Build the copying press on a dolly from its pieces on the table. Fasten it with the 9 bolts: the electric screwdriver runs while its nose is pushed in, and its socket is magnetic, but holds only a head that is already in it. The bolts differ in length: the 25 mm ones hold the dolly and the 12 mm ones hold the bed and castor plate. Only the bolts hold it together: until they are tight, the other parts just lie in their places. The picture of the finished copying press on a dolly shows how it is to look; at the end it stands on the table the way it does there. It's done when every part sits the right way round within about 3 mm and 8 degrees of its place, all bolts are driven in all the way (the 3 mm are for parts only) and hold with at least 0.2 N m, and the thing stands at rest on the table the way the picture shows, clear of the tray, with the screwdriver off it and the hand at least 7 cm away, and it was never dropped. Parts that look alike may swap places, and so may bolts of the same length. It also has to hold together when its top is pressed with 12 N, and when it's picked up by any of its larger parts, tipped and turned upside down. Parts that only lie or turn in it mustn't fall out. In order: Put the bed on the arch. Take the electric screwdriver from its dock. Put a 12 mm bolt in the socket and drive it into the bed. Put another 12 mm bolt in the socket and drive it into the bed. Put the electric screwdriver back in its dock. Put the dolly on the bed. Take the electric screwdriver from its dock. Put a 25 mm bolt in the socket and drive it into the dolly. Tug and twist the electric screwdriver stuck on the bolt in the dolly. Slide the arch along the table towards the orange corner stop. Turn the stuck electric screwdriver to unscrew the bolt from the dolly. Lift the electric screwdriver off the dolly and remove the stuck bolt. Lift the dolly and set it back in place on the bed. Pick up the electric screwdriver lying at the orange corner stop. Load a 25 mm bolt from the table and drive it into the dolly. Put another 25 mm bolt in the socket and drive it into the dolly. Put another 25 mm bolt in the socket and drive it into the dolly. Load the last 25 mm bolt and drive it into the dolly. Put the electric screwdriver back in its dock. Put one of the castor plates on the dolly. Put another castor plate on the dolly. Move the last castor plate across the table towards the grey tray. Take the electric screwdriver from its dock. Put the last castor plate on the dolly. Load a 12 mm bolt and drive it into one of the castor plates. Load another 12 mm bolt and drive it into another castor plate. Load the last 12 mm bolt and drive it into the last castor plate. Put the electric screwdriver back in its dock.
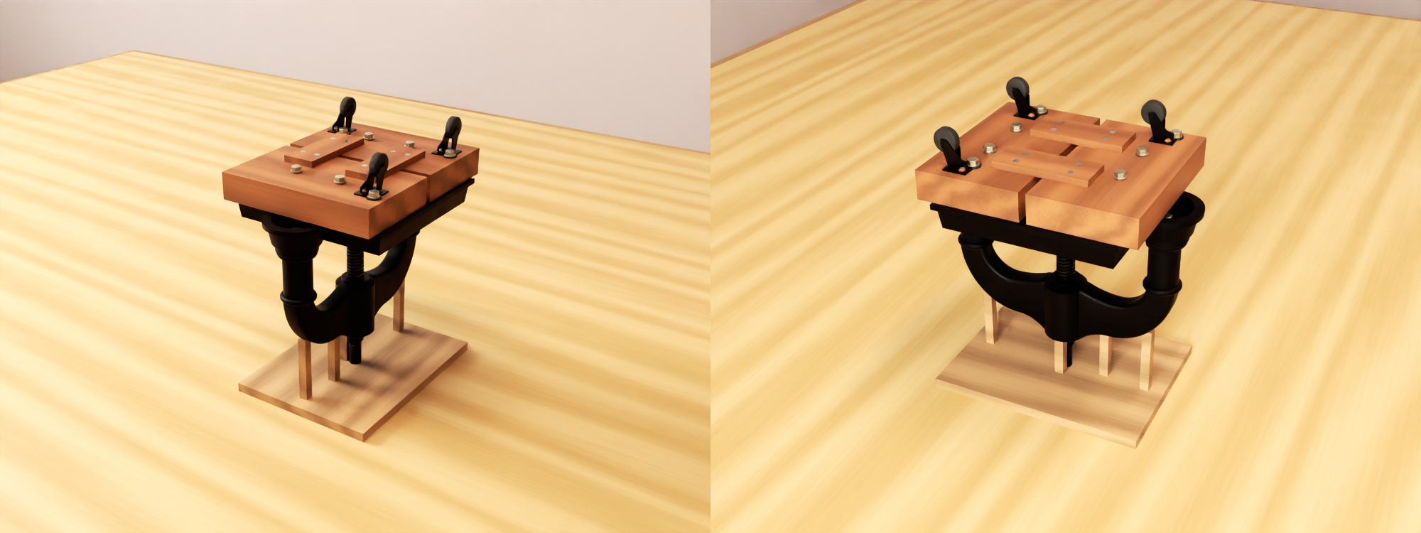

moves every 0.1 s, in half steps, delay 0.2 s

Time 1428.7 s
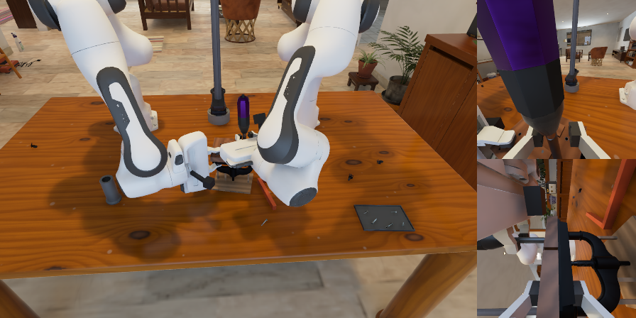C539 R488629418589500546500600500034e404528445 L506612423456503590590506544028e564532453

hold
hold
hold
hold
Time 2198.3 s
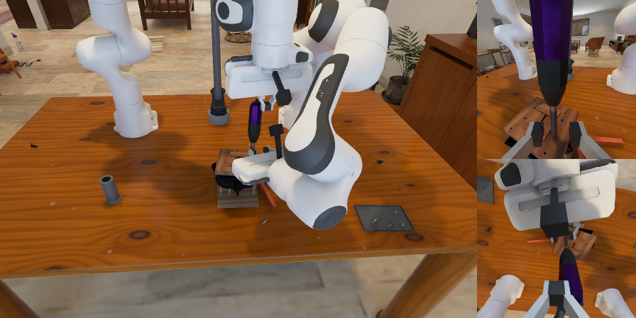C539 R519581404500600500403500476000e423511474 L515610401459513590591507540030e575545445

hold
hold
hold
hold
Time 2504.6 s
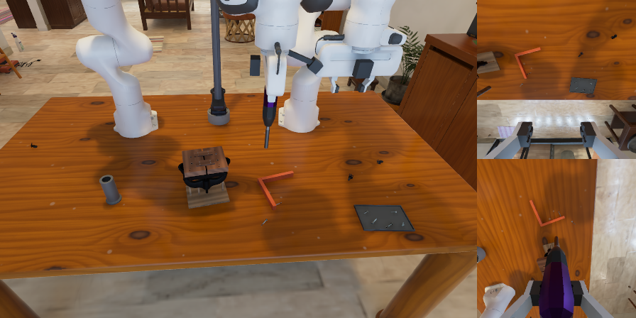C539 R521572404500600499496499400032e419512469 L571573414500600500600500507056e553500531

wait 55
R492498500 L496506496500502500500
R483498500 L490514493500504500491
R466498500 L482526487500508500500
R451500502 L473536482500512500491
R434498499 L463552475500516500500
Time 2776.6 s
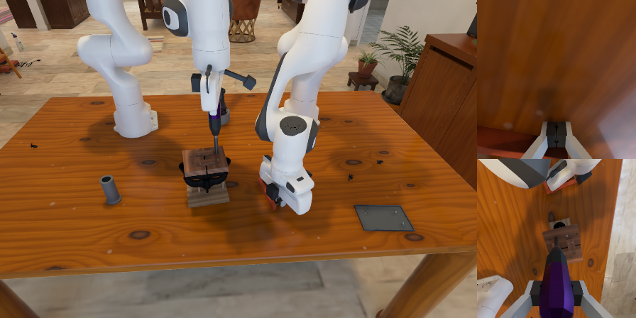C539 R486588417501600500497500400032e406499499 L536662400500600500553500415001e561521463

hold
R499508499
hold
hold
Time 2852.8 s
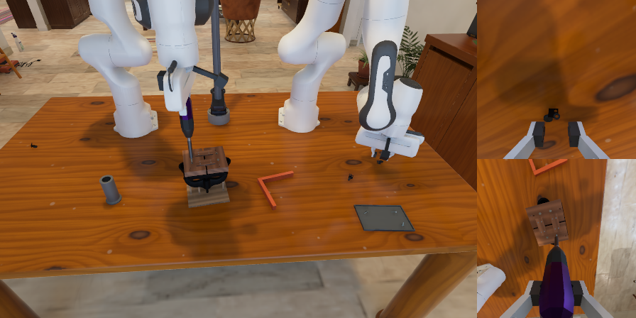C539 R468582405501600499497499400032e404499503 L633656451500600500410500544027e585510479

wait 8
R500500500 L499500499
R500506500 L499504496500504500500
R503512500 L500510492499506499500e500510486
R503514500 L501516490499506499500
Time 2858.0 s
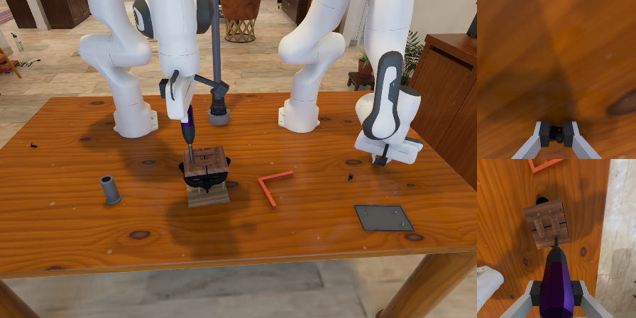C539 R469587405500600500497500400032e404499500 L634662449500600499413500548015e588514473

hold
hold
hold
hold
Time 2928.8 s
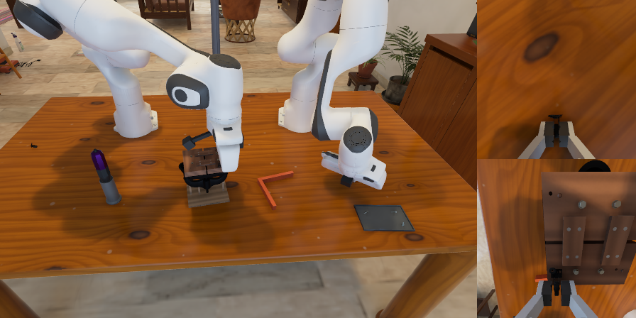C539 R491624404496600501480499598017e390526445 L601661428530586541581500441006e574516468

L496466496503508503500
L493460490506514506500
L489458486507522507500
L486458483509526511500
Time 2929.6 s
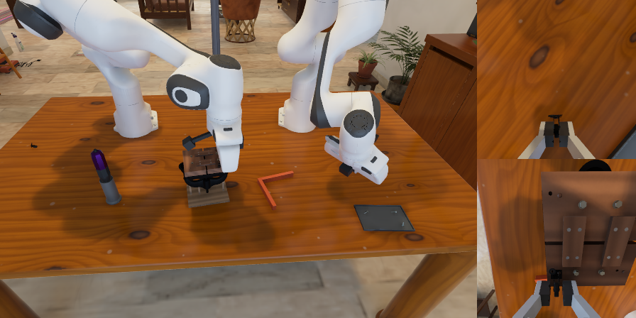C539 R491624404496600500480499598014e390526445 L597646425531586540565511425006e574509478

R489468486500508500500 L463466480510532513500
R479460476500514500500 L459470482511532514500
R466450466500520500500 L457472483511532511500
R450450459500526500500 L456474485511532511500
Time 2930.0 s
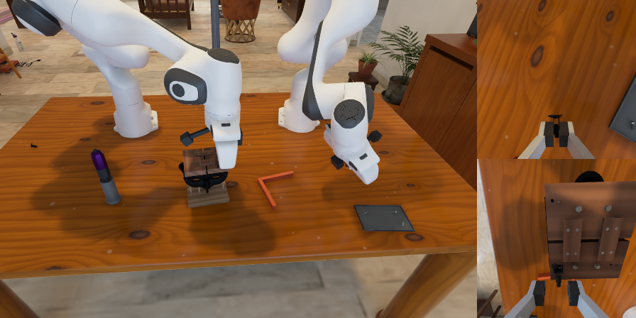C539 R489618402496600500484499599027e388523448 L589638420534586538539524411006e571506483

R435452458499532499500e462476530 L455474486511532511500
R423458461499534499500 L455472486511532511500
R415466469500534500500 L455474486511532511500
R411474479499534501500 L455476486511532511500
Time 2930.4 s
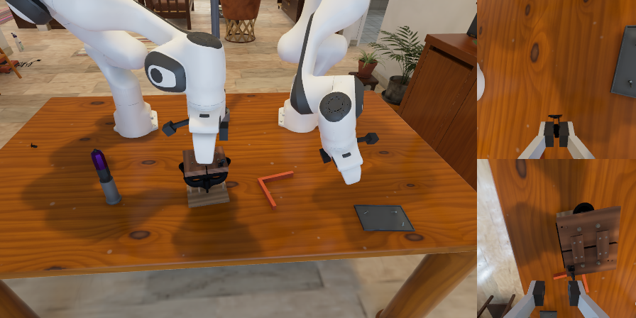C539 R480608394497600500502500600027e383519452 L580633418536586537517533407006e570505484

R405480488499534501500 L455478486511532511500
R402486493500534500500 L455478486511532511500
R401494498500534500500 L453478488511532511500
R400498502500534500500 L452480489511532511500
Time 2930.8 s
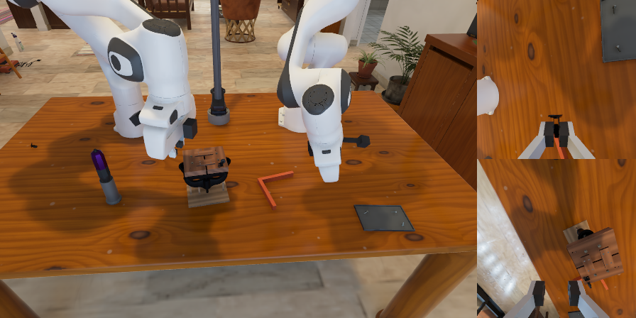C539 R461602389497600499527501596027e374513463 L571627415537586535491541409006e567505486

R400498508500534500500 L453480488510532510500
R400500510500536500500 L453482488513532510500
R401504515500536500500 L452482486513532510500
R401510518501534501500 L450484488513532510500
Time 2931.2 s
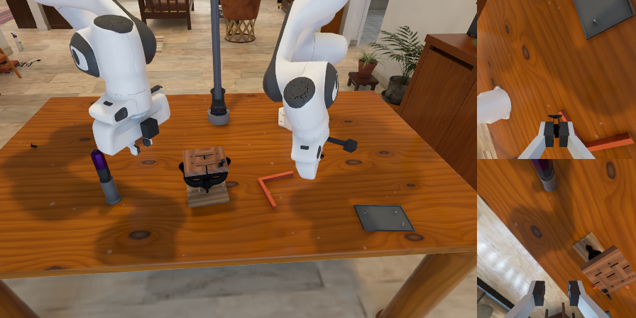C539 R436601390497600499554502584027e363509478 L559622412539586533463548421006e565505486

R403512519501534501500e459502553 L450484488513532510500
R401512520500534500500 L452484489513532510500
R401516523500534500500e464506557 L452484489513532510500
R403520525500534500500 L452482489513532510500
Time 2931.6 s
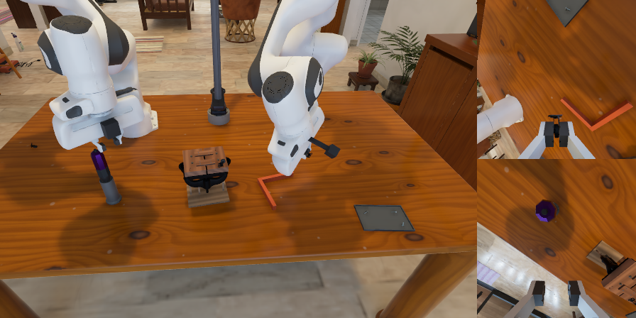C539 R418603394497600500572502569027e355509486 L550619409541585532443551435006e563506485

R405520527500534500500e473506555 L450484490513532510500
R404520529500534500500 L450484490513532510500
R407520529500534500500e482506555 L452486489514532508500
R408520530500534500500 L452486489514532508500
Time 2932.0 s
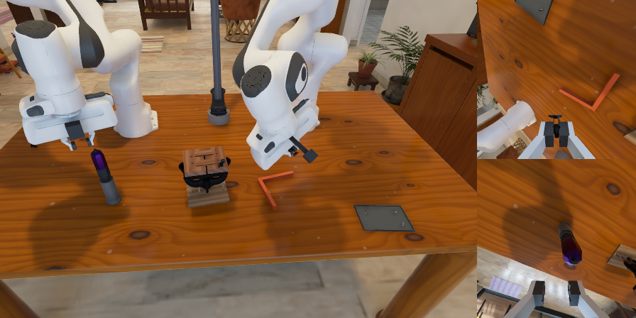C539 R394607400498600500589502545027e347511502 L538615407542586530424551460006e560507483

R408522533500534500500e492506554 L450488488514532508500
R408524536500534500500 L449488486514532508500
R407522534500534500500e502504547 L449490489514532508500
R407522534500534500500 L448488490514532508500
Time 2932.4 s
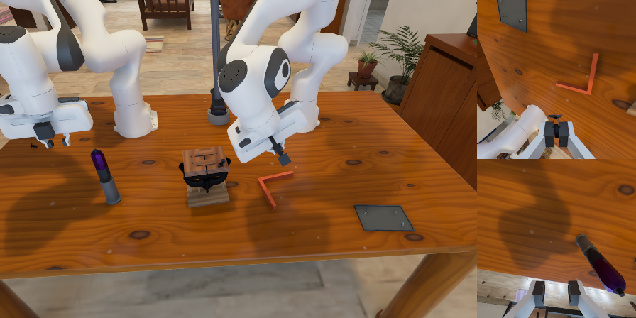C539 R376611406498600500597502524027e345512511 L529612404544585528415549483006e558509480

R407524537500534500500 L449490492514532508500
R410526540500534500500e507502535 L449492492514532508500
R414528542500534500500 L449492492514532506500
R415530543500534500500 L448492493514532506500
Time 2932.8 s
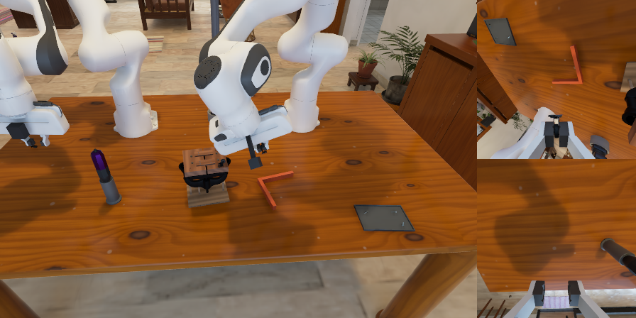C539 R354617415499600500600501495027e345514522 L516610402545585527411543513006e554513475

R417530544499536501500e513496518 L448494493516532507500
R418532546499536501500 L449496492516532507500
R421532549500534500500 L449498492516532507500
R421534554500534500500 L448496493516532507500
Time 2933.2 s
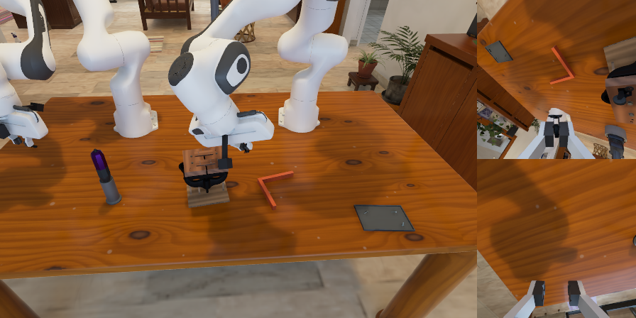C539 R338623423499600500596501472027e347514526 L506608400547584525415537536006e551516472

R424536557500534500500 L450498493516532507500
R424538560500534500500 L449500495516532507500
R425538561499534501500 L448502493516532507500e467530485
R430538565499534501500 L446504495517532506500
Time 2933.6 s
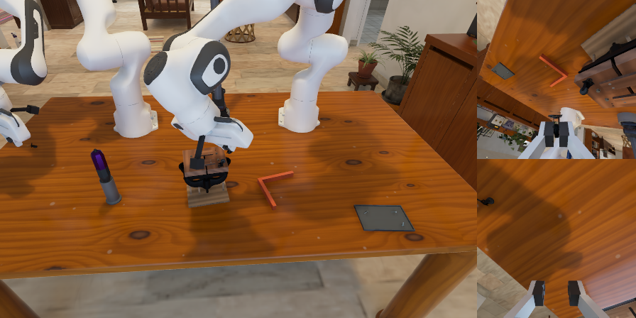C539 R321630434500600500585500448027e347514529 L495607399549584523425527560006e546521468

R437540570501534501500 L446508497516532504500
R445540572501534501500 L449514500516530504500
R454542578500534500500 L451518502517532506500
R464546579500534500500 L456524502517532506500
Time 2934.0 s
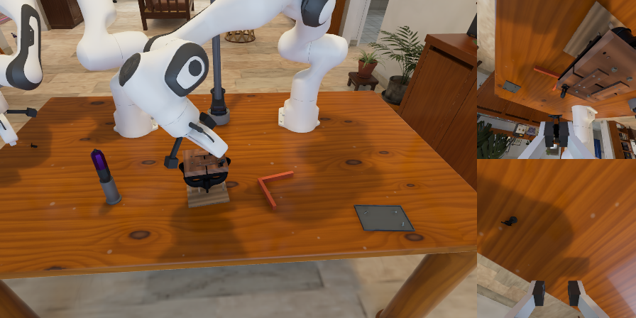C539 R306639448500600500569500428027e346516531 L484608398550584522441515579006e539528464

R476546569500530500500 L463528503514530506500
R489540557499524501500 L470532504513526504500
R495534545499518501500 L477534506511522503500
R499526530501512501500 L486532506509516503500
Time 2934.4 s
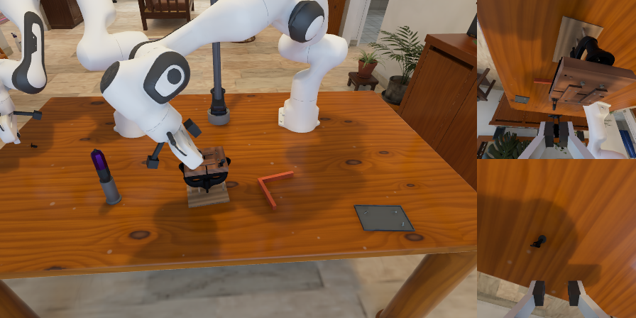C539 R298648465500600500549500413027e345518534 L474613398552583520461502592006e534536461

R500516514 L493526504506508503500
R501508504 L497520503501504501500
R500504503 L499514501500502500500
R500502500 L500506500
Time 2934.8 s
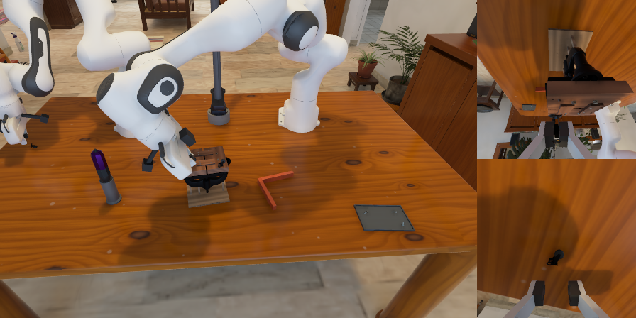C539 R297654472500600500541500409027e343520536 L470619399552583519473494596006e531540460

L500502500
hold
hold
hold
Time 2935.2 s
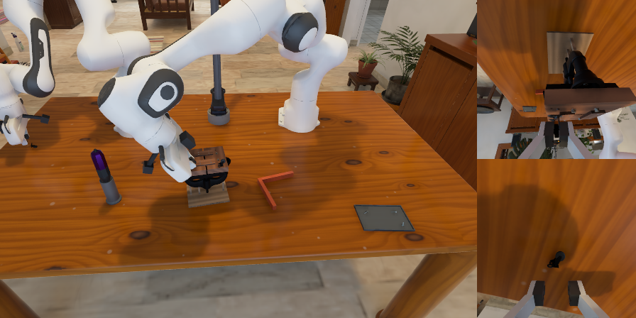C539 R297655472500600500541500409027e343520535 L470622400553583519474494596006e531541460

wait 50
R499500501500502500500
R500504503500508500500 L499502499501502501500
R500510506500514497500 L499504499500502503500
R500516506500520497500 L500506500
R497520506500522500500 L500506500499500501500
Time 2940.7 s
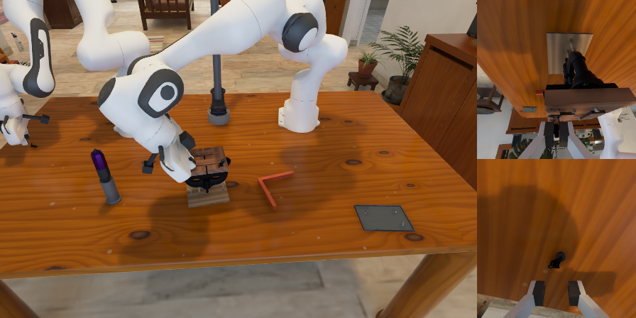C539 R297655472500600500537500407027e343520535 L470622399552583519475494597006e531541459

R499522504500514500500 L500506500
R501522501500506500500 L501504499
R503518500500502500500
R501514499 L500502500
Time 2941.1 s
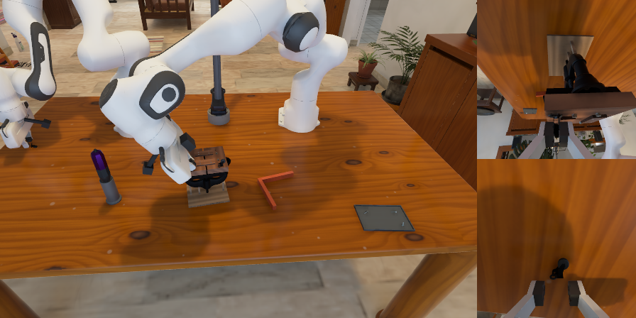C539 R297659473501600500525500403027e340523535 L470623399551584518475494597006e532540459

R500508500 L500502500
R500504500
hold
hold
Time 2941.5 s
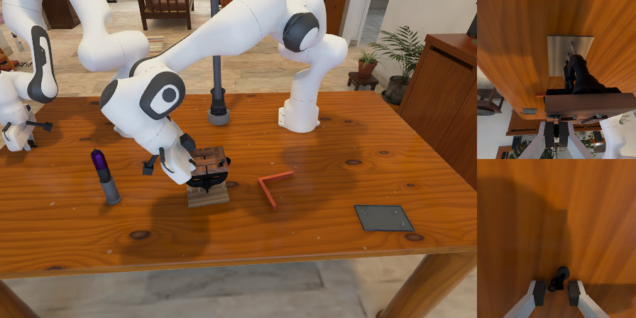C539 R297662473501600500525500403027e337525535 L470623399551584518475494597006e532541459

R500500500500500500491
hold
hold
R500500500500500500494
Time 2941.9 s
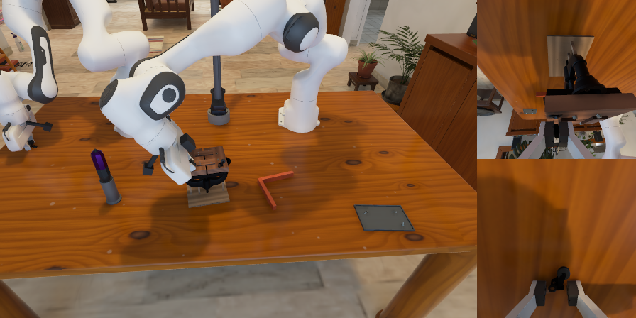C539 R297662473501600500525500403018e337525535 L470623399551584518475494597006e532541459

hold
hold
hold
R500500500500500500496
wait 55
R500498500e501502507 L500500500500500500514
R500494500 L500500500500500500508
R501490499
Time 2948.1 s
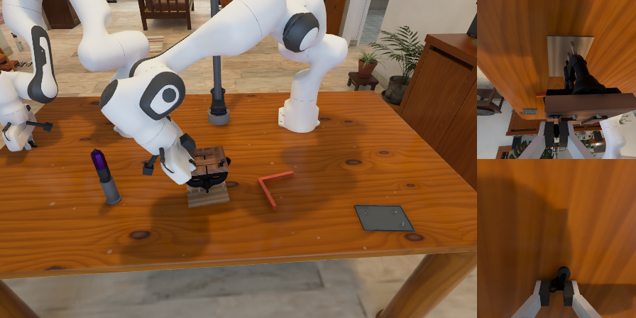C539 R297662473501600500525500403015e337525535 L470623399551584518475494597006e532541459

R500484497501500499500
R500476489 L500500500
R501466473504498496500
R505460458507496493500
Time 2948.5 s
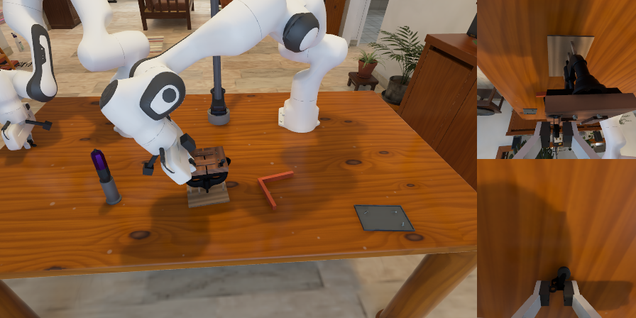C539 R297660473501600500524500403015e339524535 L470623399551584518475494597014e532541459

R512458442508494489500
R522458432510494487500e498492476
R535456425511494486500 L500498500
R549454425510494484500 L500494500
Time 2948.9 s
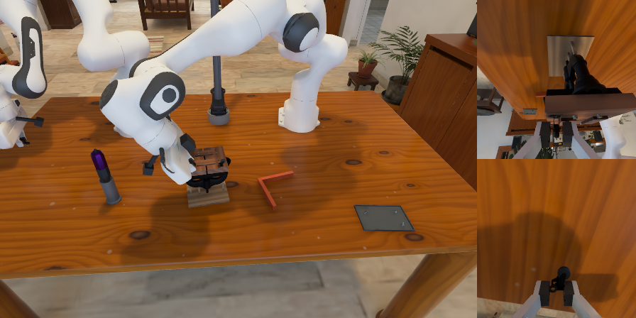C539 R299651463507600506527503404015e341519530 L470623399551584518475494597014e532541459

R560456428511492483500 L501488499
R566460433511492483500 L500482500497498500506
R572462436511494483500 L500476500493494501500
R573464437510494484500 L500474500490490504500
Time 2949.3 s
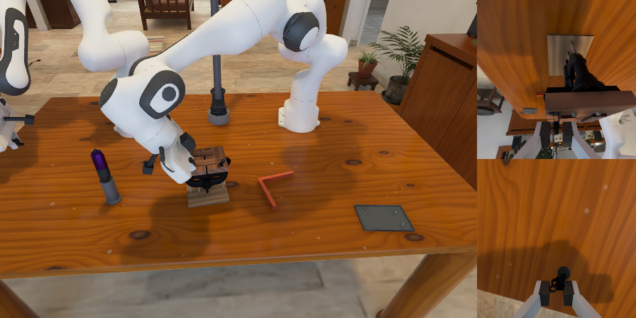C539 R308643449516598513532507406015e341518524 L470622399551584518475494597014e532540459

R573464437510494482500 L499472499487484507500
R575464442510494482500e483510472 L496476501483480509500
R579464446510494482500 L493478501479476510500
R583466447510494482500 L496480501479474510500
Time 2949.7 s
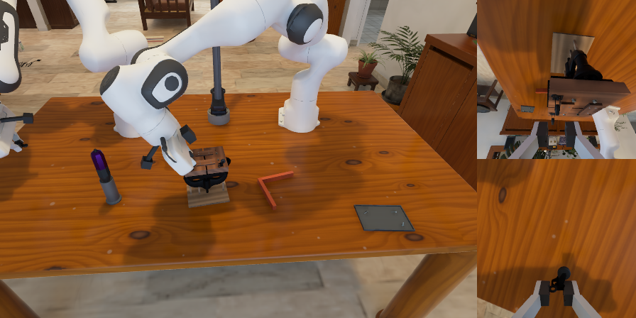C539 R324634435527594522537511408015e340517517 L470617399548586516468500595020e534535461

R583468450510494482500 L497480500480474511500
R585468451508494483500 L496480501480474511500
R586468450508494483500 L494480503480472514500
R587470449510494482500 L493482501482472516500
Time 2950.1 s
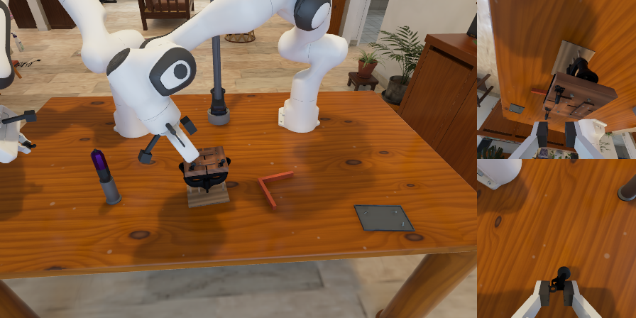C539 R342627424538588530543512411015e337519510 L469612399539592510450512586020e538528465

R586470453510494482500 L493482501483472514500
R587470457508494483500 L492482503483472514500
R590468457508496483500 L492480503483472514500
R592468458510496482500 L493482501486470514500
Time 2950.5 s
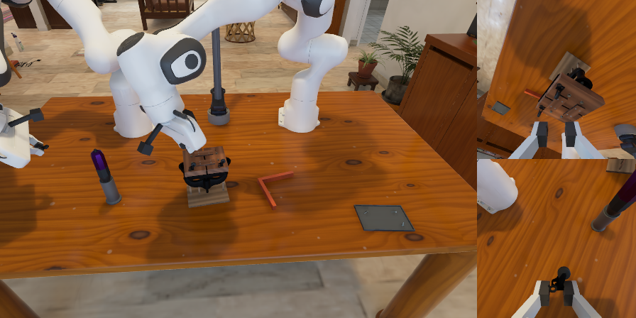C539 R360620413547580538549512414015e334522500 L468608400528596504432517571020e542521469

R593470460508496480500 L493482501487470516500
R592470461507496482500 L493482501486472517500
R592468464507496482500 L492480503486472517500
R595468467508496480500 L492480503489470517500
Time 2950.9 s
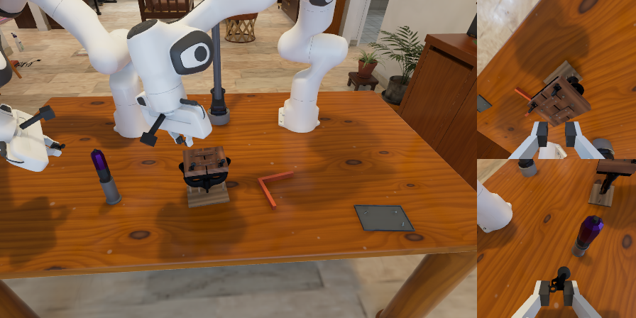C539 R383612403556570545554511416015e332528486 L466604400516599497414515549020e546515476

R595472470508496480500 L492480500489470517500
R595478473507496482500 L490482501490472518500
R597480478507496482500 L490482501492472517500
R600482484508498480500 L492482500493470518500
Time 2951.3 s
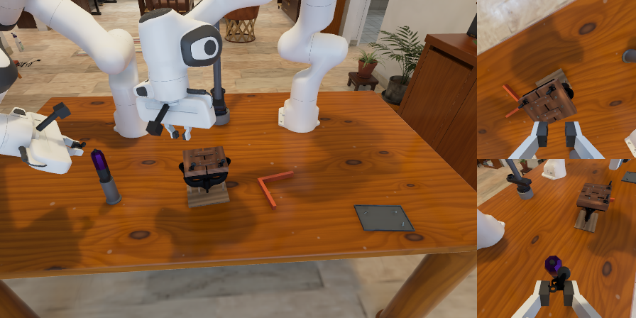C539 R400607397562560550557509419015e332532477 L464600401506599491405509530020e548512479

R600484490508498480500 L490482501492470520500
R599486494506498480500 L490482501494472520500
R596492505506498480500 L489482503494472520500
R588496516507498482500 L489482503494472520500
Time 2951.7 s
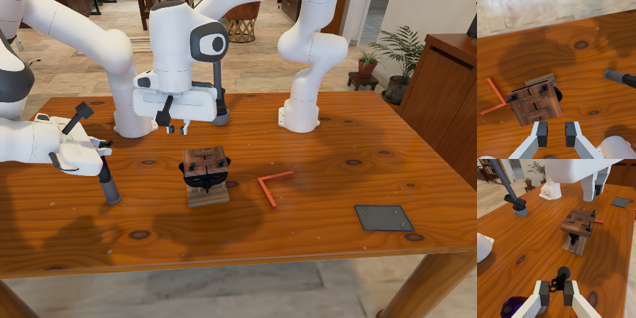C539 R422603393568548556561506421015e335539465 L462596401495599485400496507020e550509484

R572500524506500486500 L487482504496472521500
R555502524503500489500 L489482503497472523500
R535504518503500491500 L487484501499472521500
R520502514 L486486503499472521500
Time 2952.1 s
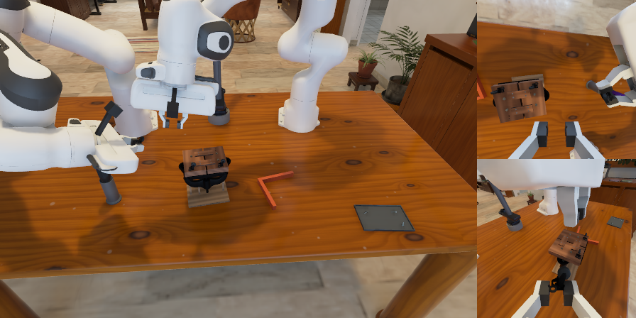C539 R442601396573535559563501422015e337545457 L459592402482596478404478483020e552506489

R507500507 L483486503500474523500
R501500501 L483488500502474524500
L483494497502474524500
L482500496502476521500
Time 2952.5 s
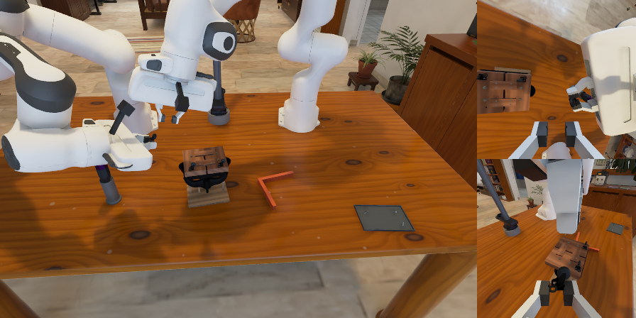C539 R446602399573533559563500422015e337546457 L456589402471592473415463464020e552505491

L482508493502478518500
L484516490502482516500
L489520492501488513500
L490518493501494507500
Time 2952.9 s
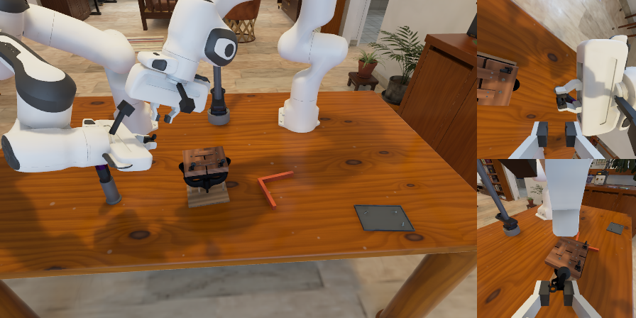C539 R446602399573533559563500422015e337546457 L453588401463588469428452450020e551506490

L491514494500498503500
L494512497
L497504497
hold
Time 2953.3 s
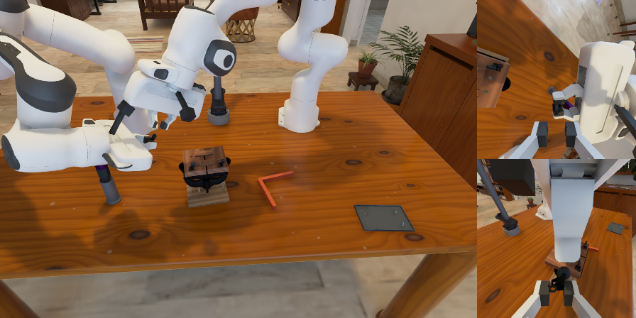C539 R446602399573533559563500422015e337546457 L450592400460586468434449445020e550508486

L500500500
hold
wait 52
L499504499496498499500
L497510497493496499500
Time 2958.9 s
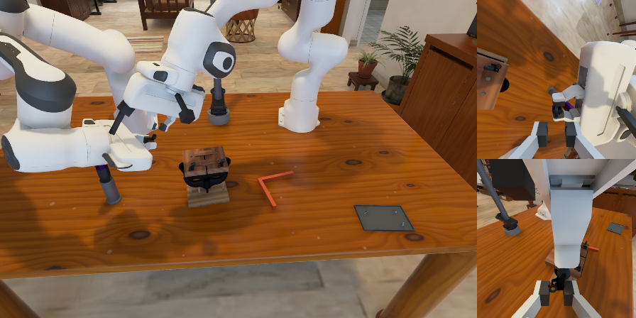C539 R446602399573533559563500422015e337546457 L450593399460586467434448446020e550508486

L494516497493494499500
L494516494493494499500
L491514494
L494510494497498500500
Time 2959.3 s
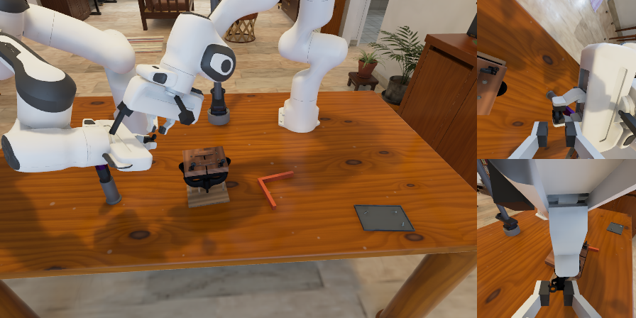C539 R446602399573533559563500422015e337546457 L449596399462584462435446446020e547509485

L497508494
L497506497
L497504497
L497502500
